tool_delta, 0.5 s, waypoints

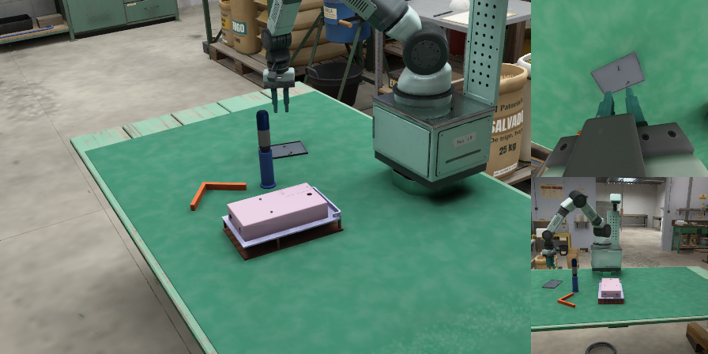R -5 707 1817, 0 100 0, 100 0 -5, 24. Camera 854, -4 46 89, 100 8 0

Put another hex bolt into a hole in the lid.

R500500592500500500500
